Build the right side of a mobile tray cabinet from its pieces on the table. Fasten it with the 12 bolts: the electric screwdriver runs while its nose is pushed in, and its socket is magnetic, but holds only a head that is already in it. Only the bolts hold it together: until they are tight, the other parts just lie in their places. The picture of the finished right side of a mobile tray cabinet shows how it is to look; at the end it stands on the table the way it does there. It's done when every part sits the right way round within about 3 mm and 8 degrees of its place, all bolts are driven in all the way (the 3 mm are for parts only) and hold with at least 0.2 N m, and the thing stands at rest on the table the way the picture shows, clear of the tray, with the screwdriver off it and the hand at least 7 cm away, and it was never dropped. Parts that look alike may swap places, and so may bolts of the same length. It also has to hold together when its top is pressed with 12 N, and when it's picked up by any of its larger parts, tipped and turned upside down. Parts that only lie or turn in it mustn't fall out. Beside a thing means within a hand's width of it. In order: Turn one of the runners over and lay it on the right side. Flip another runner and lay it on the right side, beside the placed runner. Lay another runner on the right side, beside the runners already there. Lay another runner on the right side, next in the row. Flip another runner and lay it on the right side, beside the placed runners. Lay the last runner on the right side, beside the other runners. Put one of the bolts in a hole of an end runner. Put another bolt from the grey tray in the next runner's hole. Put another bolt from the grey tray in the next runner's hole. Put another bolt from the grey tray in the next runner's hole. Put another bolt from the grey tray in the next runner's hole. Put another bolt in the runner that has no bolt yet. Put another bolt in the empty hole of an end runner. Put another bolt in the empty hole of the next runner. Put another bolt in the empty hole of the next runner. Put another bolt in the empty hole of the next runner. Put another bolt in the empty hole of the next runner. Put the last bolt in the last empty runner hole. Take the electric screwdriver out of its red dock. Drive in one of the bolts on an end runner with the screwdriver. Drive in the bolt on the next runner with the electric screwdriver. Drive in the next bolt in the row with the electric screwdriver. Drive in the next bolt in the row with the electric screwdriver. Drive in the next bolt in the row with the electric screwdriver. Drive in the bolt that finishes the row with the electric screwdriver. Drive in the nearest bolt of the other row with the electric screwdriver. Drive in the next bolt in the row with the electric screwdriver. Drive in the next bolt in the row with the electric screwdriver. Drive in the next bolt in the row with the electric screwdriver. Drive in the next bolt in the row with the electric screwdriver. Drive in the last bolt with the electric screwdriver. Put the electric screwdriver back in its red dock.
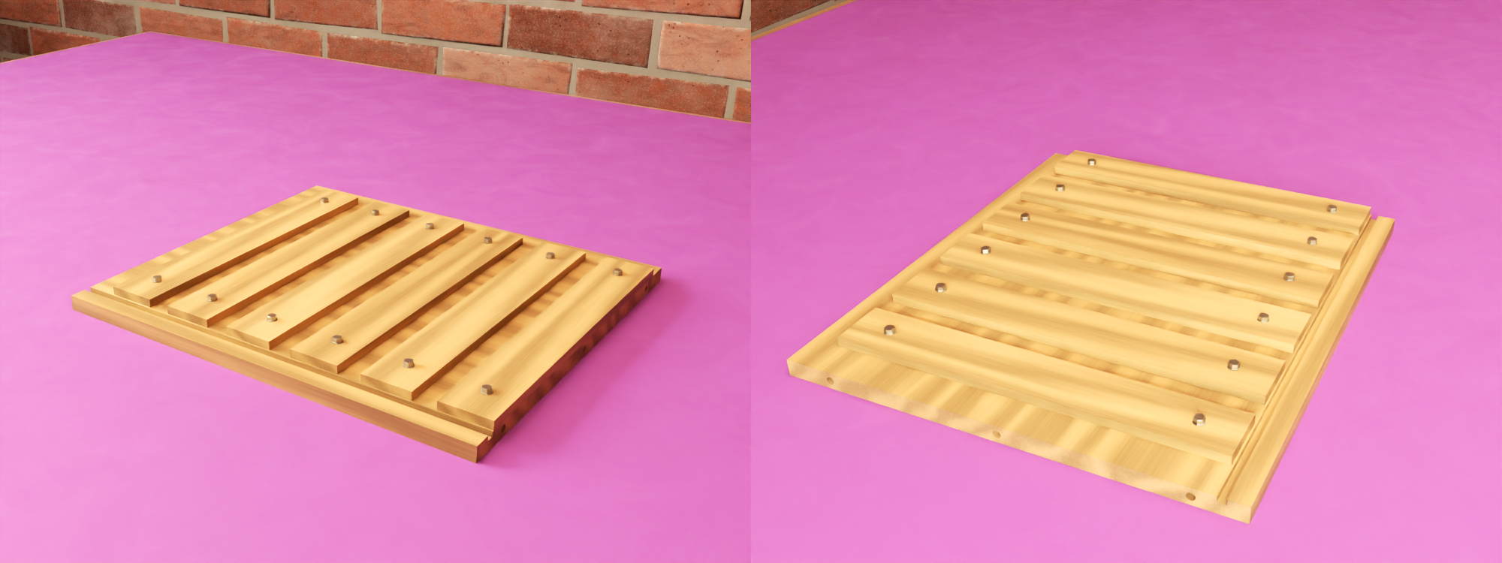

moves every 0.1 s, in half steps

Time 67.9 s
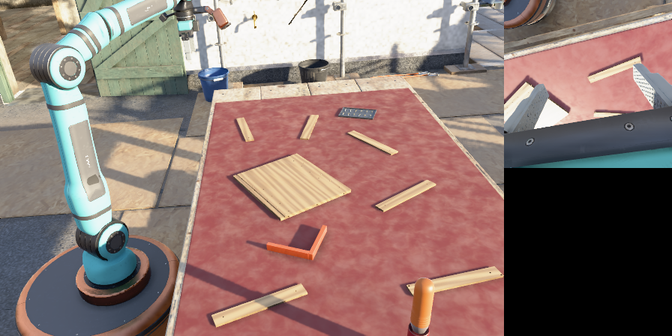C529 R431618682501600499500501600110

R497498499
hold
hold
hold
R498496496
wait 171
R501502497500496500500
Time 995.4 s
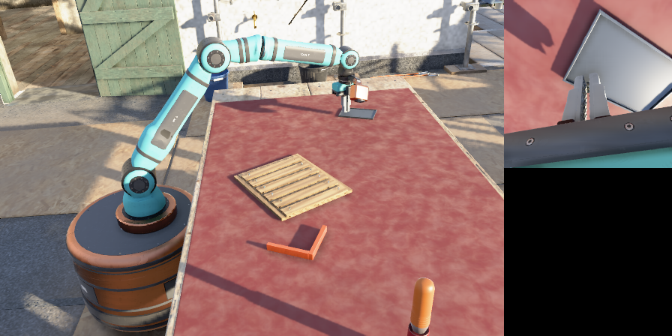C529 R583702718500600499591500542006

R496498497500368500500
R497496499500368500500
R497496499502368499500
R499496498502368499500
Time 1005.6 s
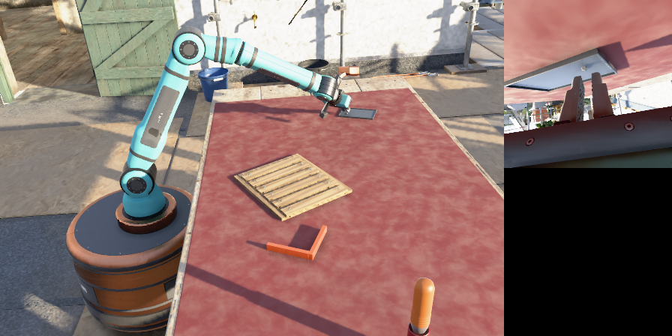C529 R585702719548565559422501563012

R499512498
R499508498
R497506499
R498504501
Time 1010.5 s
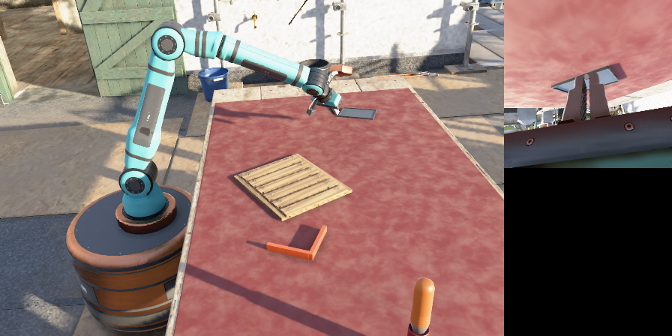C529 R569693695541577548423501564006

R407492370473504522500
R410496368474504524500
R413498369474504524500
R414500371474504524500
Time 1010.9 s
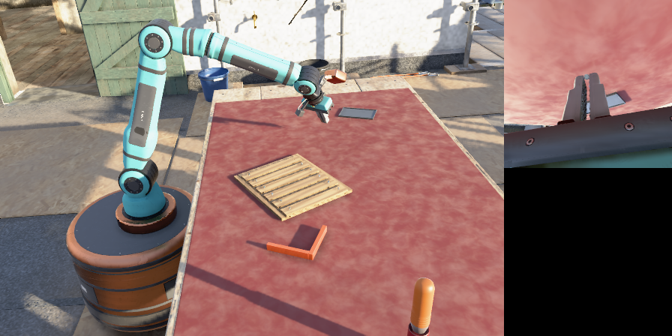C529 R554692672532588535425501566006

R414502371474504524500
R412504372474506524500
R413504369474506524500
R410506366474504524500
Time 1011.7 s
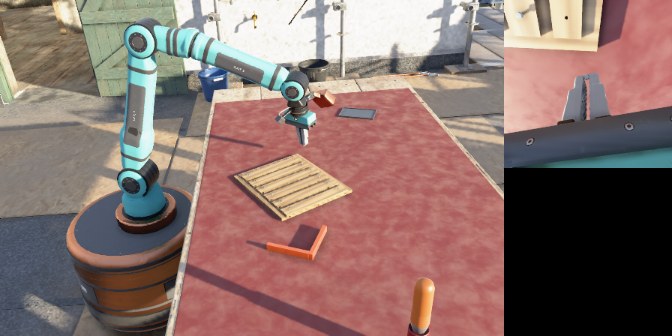C529 R529695631510599509428501570006

R444524414484502517500
R461522443487502511500
R476514469
R485508487
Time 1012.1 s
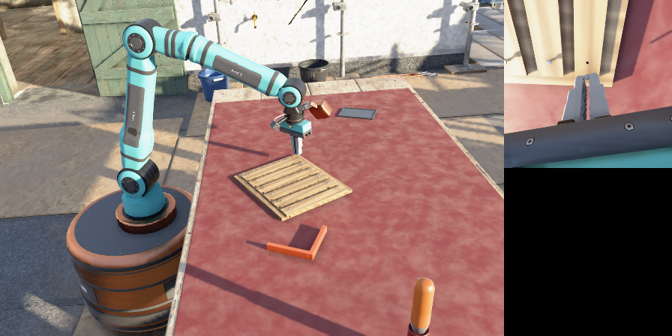C529 R523698622504600503429501570006

R492502497498500501500
R496500500
hold
hold
R498498501
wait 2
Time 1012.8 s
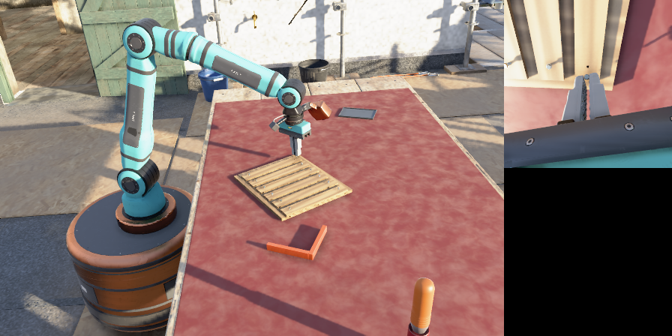C529 R523699621504600502429501570006

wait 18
R498498501
R492502497
R488504493
R485506492
R488506493
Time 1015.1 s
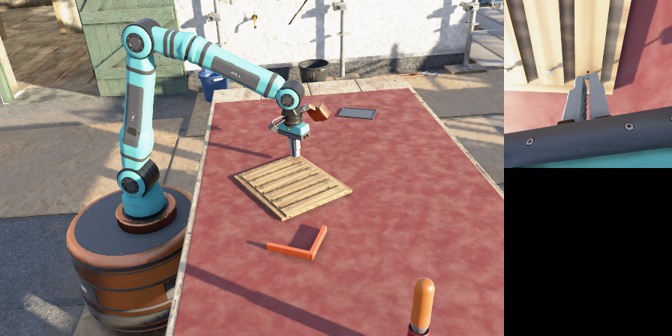C529 R521700620504600502429501570006

R492506497
R495504498
hold
R496504500499500503500
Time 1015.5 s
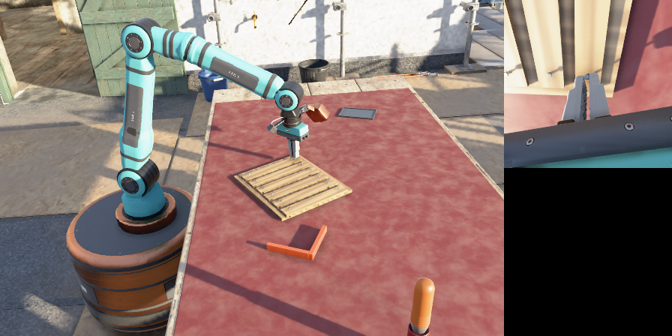C529 R521700620504600502429501570006

R496504500493500508500
R497504499486500516500
R498506501477500525500
R500504504470500530500
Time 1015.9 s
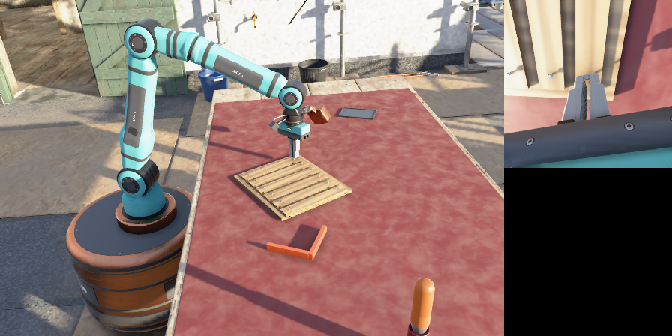C529 R520700620496600495429501570006

R503504505466500535500
R504504504464500536500
R504500504466500535500
R503500505468500529500
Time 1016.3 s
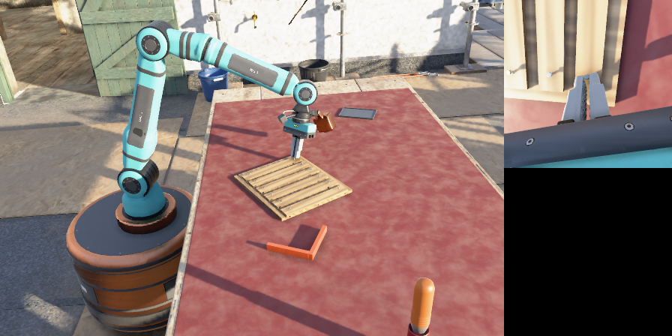C529 R521701620477595477429500570006

R500500504477500520500
R499500503
hold
hold
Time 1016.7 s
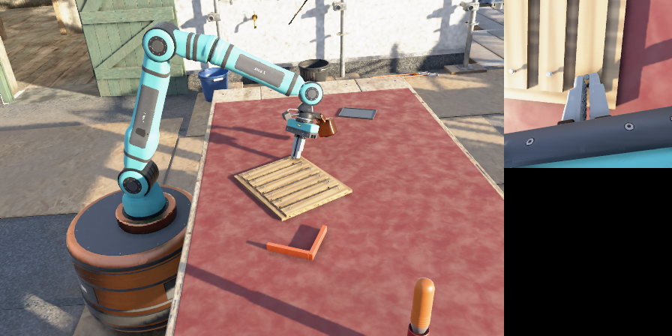C529 R521702621471591469429501570006

hold
hold
hold
hold
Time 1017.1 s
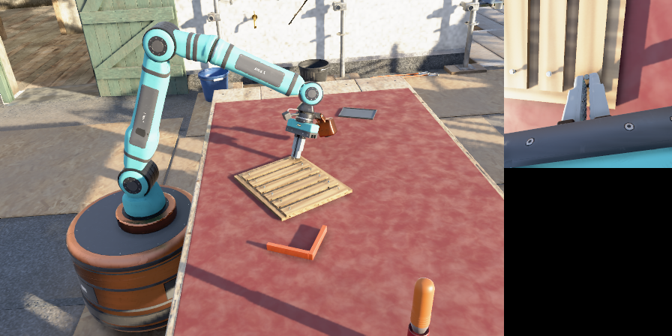C529 R521702621471591469429501570006

hold
hold
hold
hold
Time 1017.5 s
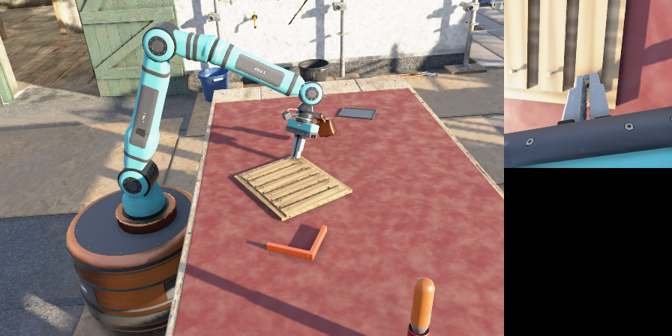C529 R521702621471591469429501570006

hold
hold
hold
hold
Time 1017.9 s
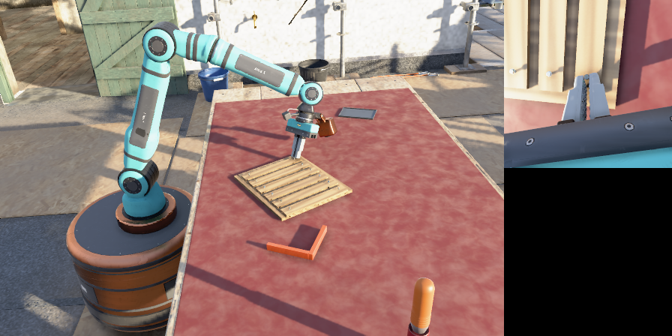C529 R521702621471591469429501570006

hold
hold
hold
hold
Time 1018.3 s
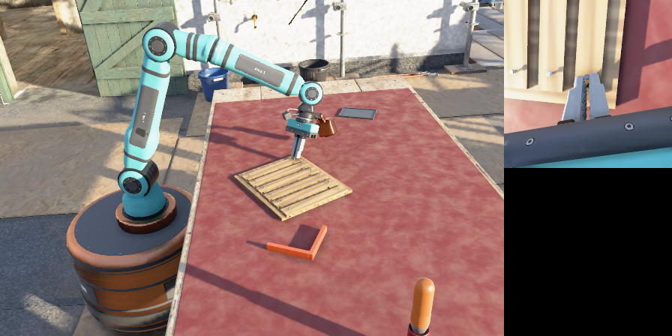C529 R521702621471591469429501570006

hold
hold
hold
hold
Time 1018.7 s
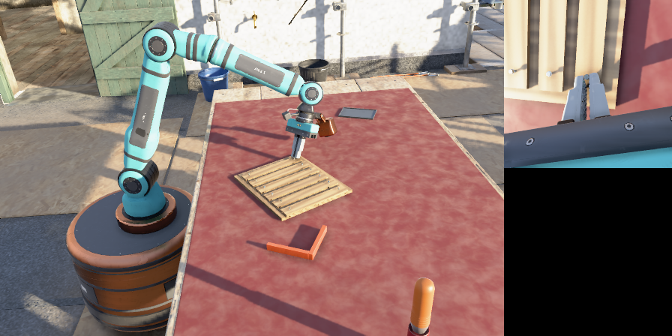C529 R521702621471591469429501570006

hold
hold
hold
hold
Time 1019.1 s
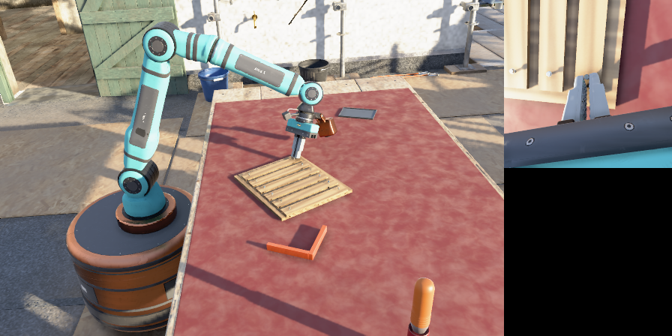C529 R521702621471591469429501570006

hold
hold
hold
hold
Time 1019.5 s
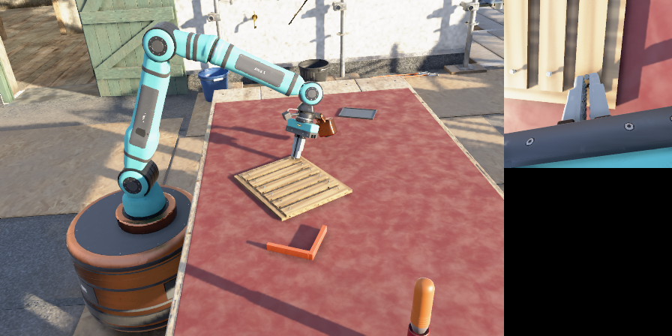C529 R521702621471591469429501570006

hold
hold
hold
hold
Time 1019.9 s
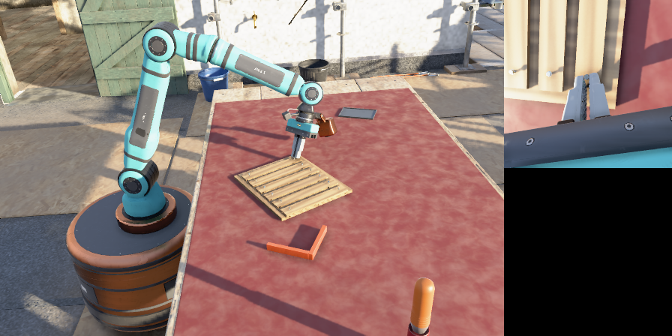C529 R521702621471591469429501570006

hold
hold
hold
hold
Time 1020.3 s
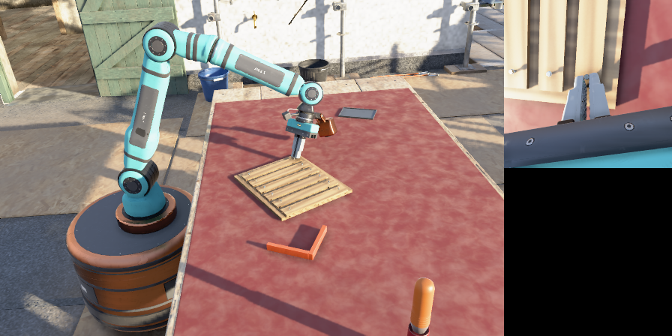C529 R521702621471591469429501570006

hold
hold
hold
hold
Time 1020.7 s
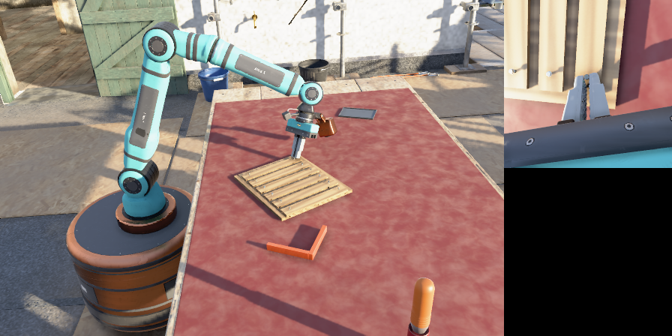C529 R521702621471591469429501570006

R496498502500500500514
R496496502500500500503
hold
R499494503500500500496
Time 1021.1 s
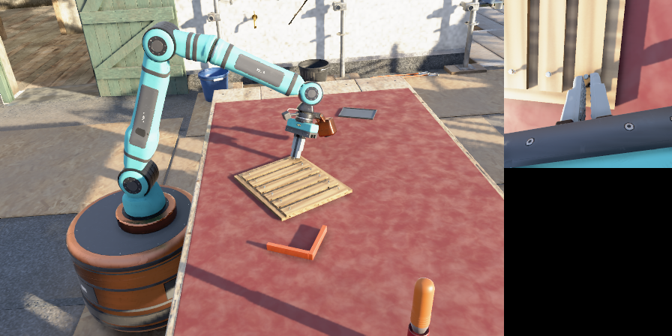C529 R521701621471591469429501570009

R501490502
R502478504
R503468505
R504458509
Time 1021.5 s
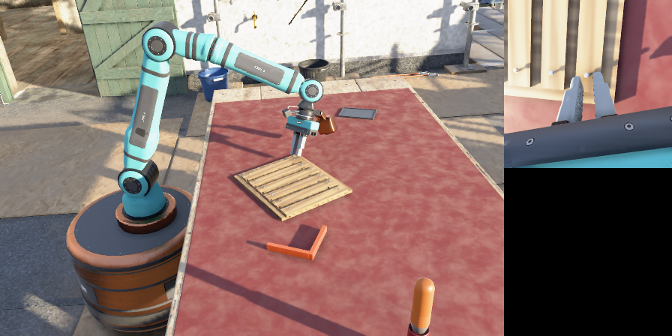C529 R521698621471591469429501570015

R504460509
R504470509
R503480505
hold
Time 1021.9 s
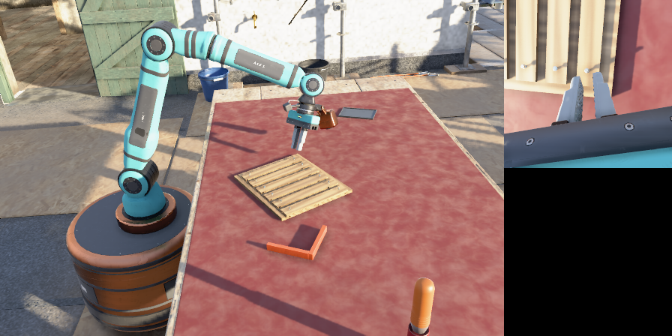C529 R522694622471591469429501570015

hold
hold
hold
hold
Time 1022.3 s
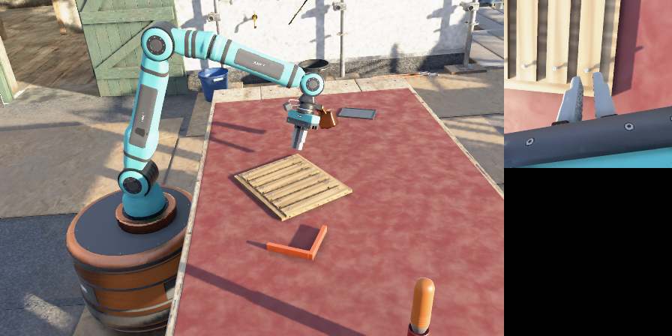C529 R522694622471591469429501570015

hold
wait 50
R500494500
R500482500
R500464500
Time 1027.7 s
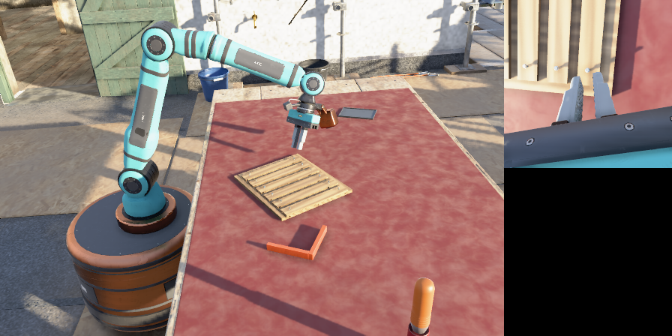C529 R523693622471591469429501570015

R498440501
R496428502
R496434502
R497452499
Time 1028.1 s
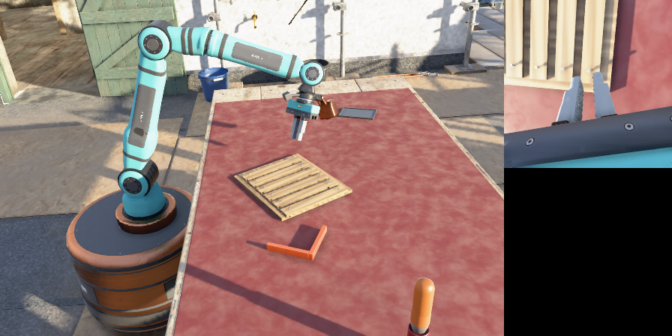C529 R522684622471591469429501570015

R499470498
hold
hold
hold
hold
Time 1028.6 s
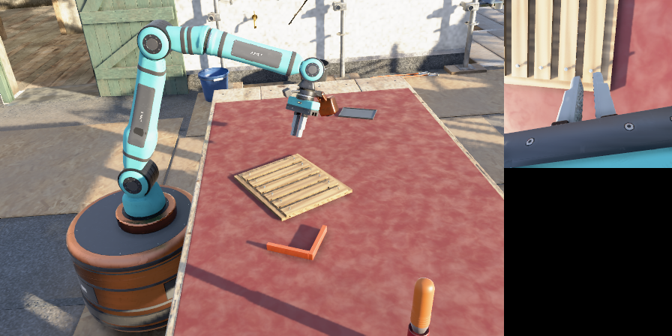C529 R522681622471591469429501570015

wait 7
B500498500
B500494500
B500488500
B500482500
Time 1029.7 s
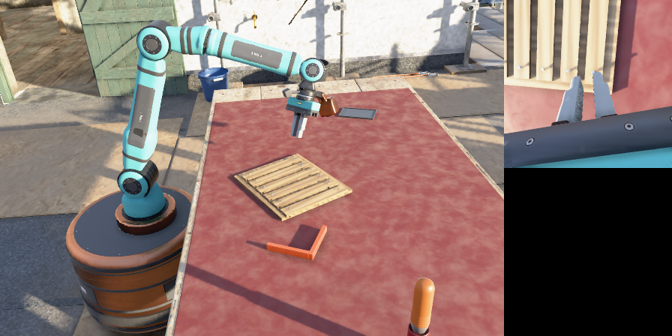C529 R522681620471590469429501570015

B500476500
B500469500
B501463500
B501458500
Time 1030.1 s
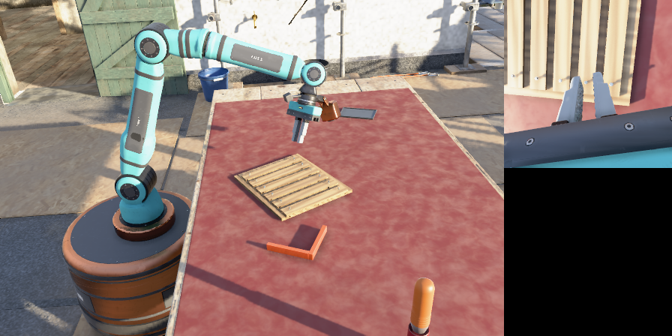C529 R522681608471590469429501570015

B500453500
B500448500
B500443500
B501438500
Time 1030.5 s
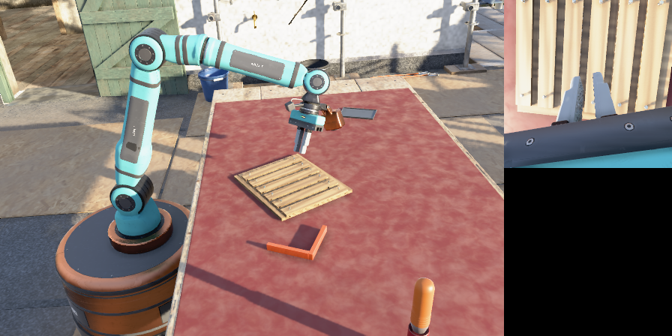C529 R523681588471591469429501570015

B500434500
B500431500
B500429500
B501426500
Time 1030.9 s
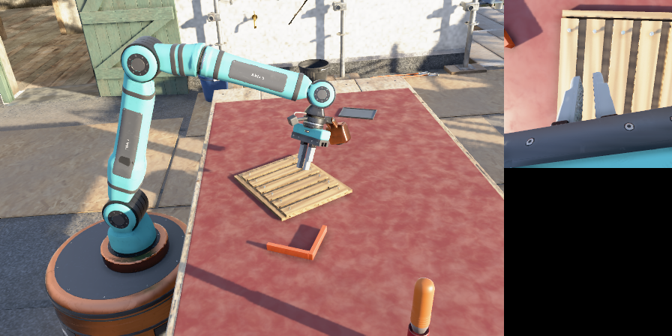C529 R523681564471591469429501570015

B501424500
B500422500
B500421500
B501420500
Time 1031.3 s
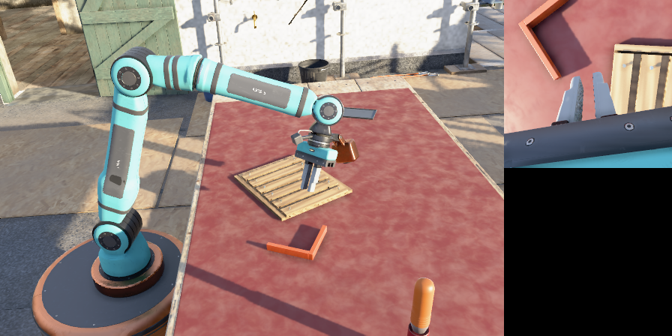C529 R523681529471591469429501570015

B501421500
B501421500
B500422500
B500423500
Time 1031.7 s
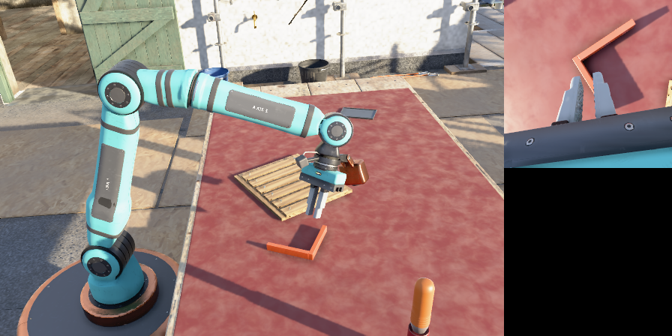C529 R523681501471591469429501570015

B500426500
B500428500
B500431500
B501435500
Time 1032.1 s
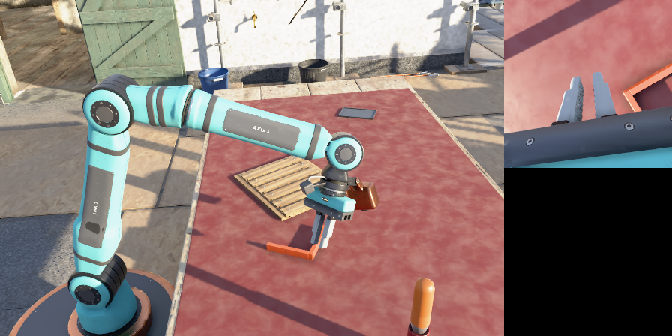C529 R523681467471591469429501570015

B501439499
B500443499
B500447500
B500452500
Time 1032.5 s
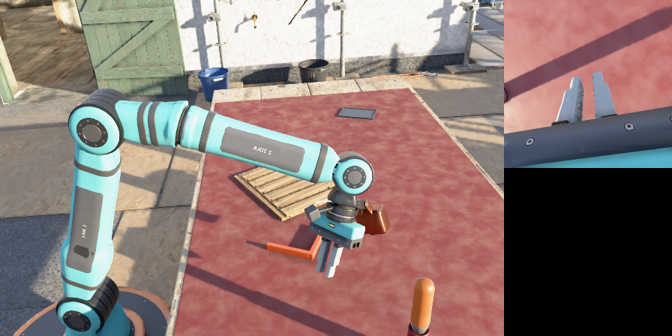C529 R523681446471591469429501570015

B501457500
B500463500
B500469500
R497496504 B500475500
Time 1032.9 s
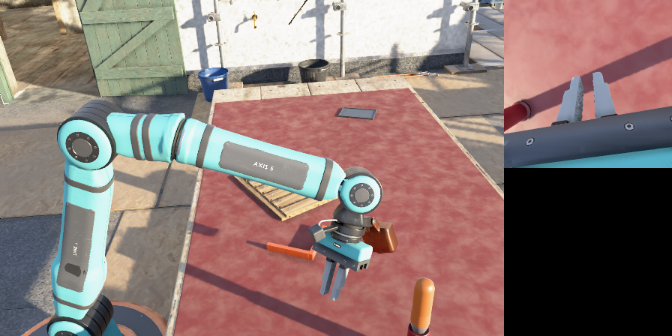C529 R524681428471591469429501570015

B501481500
B500487500
hold
hold
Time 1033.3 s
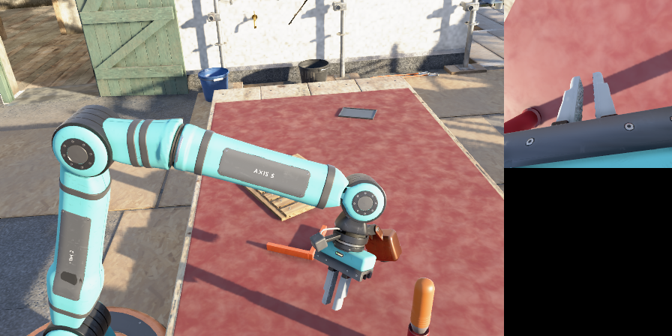C529 R524681422471591469429501570015

hold
hold
hold
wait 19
R498496501
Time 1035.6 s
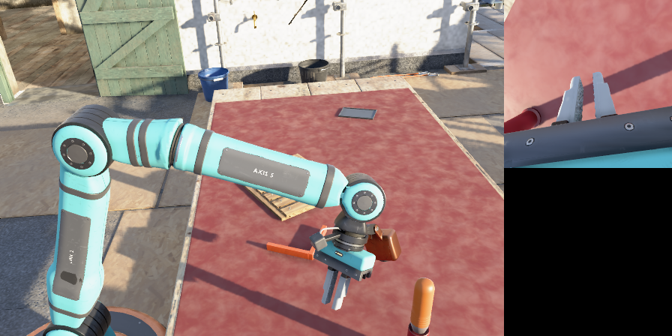C529 R524681422471591469429501570015

R498486501
R498470501500500500505
R500444500
R504418498502502499504
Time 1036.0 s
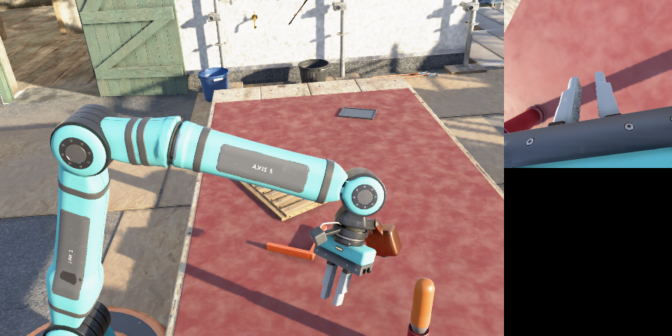C529 R524676422471591469429501570024

R515398495503504496500
R530390489505506493514
R552392483510510488500
R573398477513512485517
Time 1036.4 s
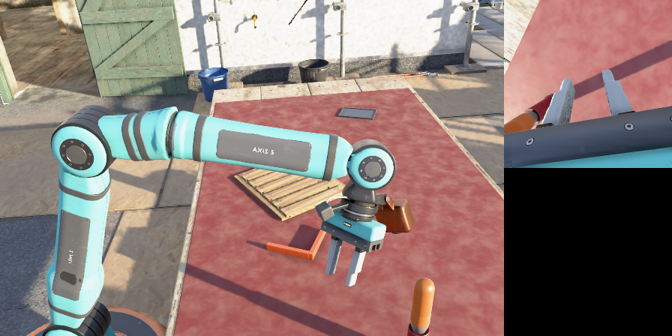C529 R529660421473593474432501573048

R589400472515516481500
R598400467517518480516
R605400468518520478500
R608400469519520475515
